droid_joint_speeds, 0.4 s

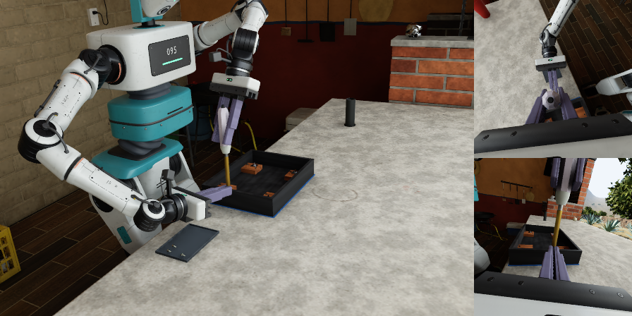R joints 45 66 -84 85 -2 56 -128, 433 -191 81, 21 97 -15, 98 -22 0, 2. L joints 113 -7 -110 69 -44 58 141, 433 -193 232, -9 -42 -90, -98 21 0, 28. Torso joints 338. Base. Camera 1050 -1151 637, -48 80 -38, 87 49 -5

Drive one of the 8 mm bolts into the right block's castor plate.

[0.00, 0.00, 0.00, 0.00, 0.00, 0.00, 0.00, 1.00, 0.03, 0.01, 0.02, 0.00, 0.01, 0.03, 0.00, 1.00, 0.000, 0.000, 0.000, 0.000]
